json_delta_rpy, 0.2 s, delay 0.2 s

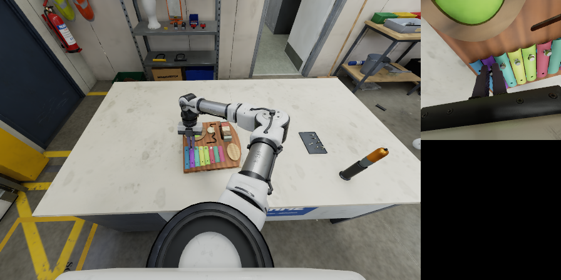R 709 95 53, -31 1 -95, -5 -100 1, 8. Base. Head 0 52. Camera 245 0 687, 62 0 -79, 0 -100 0

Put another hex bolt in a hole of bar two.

{"arm": {"position": {"x": -0.5, "y": 0.2, "z": -1.7}}}
